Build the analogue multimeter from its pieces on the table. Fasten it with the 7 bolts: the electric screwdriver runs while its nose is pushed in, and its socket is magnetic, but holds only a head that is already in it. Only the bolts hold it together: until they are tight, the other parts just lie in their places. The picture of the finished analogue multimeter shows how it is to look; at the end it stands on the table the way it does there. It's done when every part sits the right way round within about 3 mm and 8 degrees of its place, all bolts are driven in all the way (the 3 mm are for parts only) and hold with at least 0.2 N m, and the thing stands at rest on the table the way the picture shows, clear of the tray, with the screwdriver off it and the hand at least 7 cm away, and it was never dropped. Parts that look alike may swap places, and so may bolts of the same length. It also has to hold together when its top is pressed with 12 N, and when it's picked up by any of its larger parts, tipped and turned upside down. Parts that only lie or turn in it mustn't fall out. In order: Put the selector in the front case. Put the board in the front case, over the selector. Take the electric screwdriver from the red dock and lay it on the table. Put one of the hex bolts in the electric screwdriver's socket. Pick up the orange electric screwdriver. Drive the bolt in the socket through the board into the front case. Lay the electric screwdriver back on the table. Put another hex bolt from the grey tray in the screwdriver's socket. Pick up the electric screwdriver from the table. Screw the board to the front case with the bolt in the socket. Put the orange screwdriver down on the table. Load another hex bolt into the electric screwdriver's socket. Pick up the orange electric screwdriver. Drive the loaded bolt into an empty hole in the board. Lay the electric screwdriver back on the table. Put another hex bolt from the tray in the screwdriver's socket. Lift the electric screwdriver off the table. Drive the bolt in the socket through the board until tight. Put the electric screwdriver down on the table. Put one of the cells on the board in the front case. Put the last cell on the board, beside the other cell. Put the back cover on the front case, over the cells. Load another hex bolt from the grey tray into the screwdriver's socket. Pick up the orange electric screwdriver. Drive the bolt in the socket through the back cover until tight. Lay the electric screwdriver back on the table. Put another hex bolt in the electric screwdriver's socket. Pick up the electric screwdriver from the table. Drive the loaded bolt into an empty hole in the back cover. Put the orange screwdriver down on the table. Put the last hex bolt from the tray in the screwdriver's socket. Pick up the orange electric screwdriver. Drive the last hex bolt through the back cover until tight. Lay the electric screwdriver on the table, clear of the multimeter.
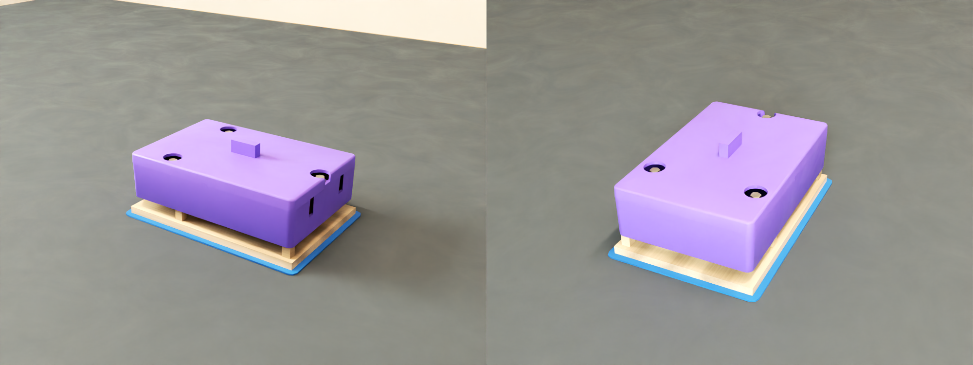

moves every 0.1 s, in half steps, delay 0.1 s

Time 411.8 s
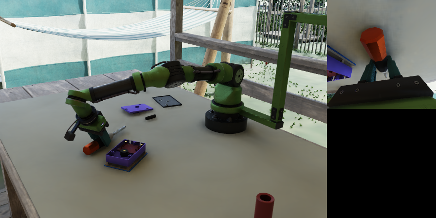C520 R444630528524587544412500548033e505566521

R512446498485496495500
R525438493471492490500
R535436491460490486500
R544434485450488484500
R549432480442488488500
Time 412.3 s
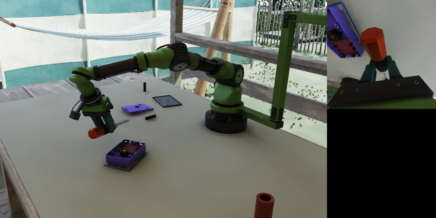C520 R450616526529593523410519540033e509551522

R552428475437488491500
R551430471434488498500
R549434469435488503500
R547440470435488510500
R541442471436490516500
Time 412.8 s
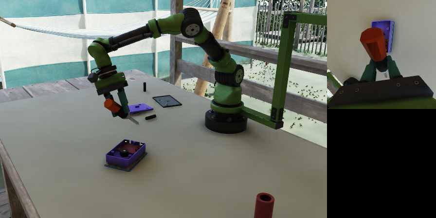C520 R464599519531590471407536511033e519526534

R537446470437494521500
R533452471439494523500e542454546
R527460474444496524500
R524470479448498525500
R519482482456498524500
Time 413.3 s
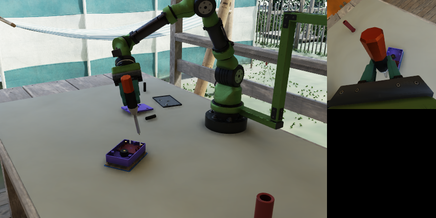C520 R472586512516566427401514491033e531512548

R513496485465498520500
R508502490478498511500
hold
R500500500
hold
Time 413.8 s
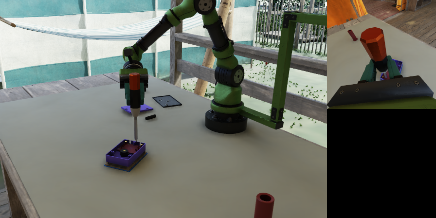C520 R475585509510550414401500489033e531510552

hold
hold
hold
hold
hold
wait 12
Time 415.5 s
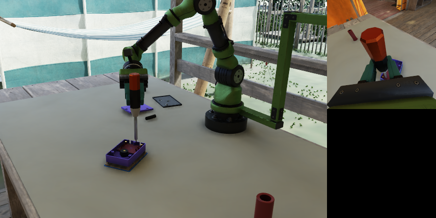C520 R475585509510550414401500489033e531510552

hold
hold
hold
hold
hold
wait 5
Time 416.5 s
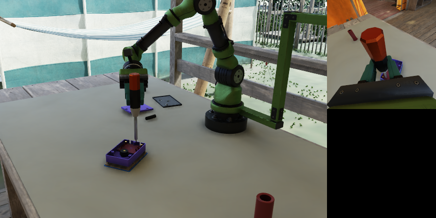C520 R475585509510550414401500488033e531510552

hold
hold
hold
hold
hold
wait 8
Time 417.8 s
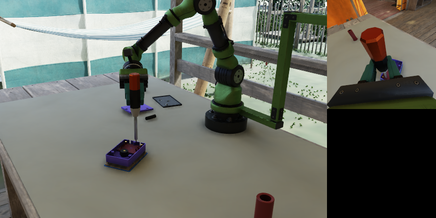C520 R475585509510550414401500488033e531510552

hold
R504500501
R509502502
R511502502
R509500502
R507500503
R505500503
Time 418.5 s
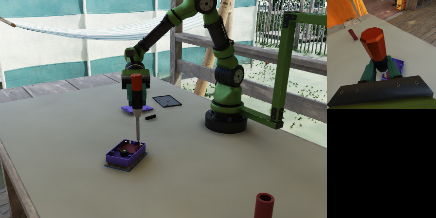C520 R477586509510550414401500489033e532509552

R502504502
R500508500
R500512500
R500512500
R500510500
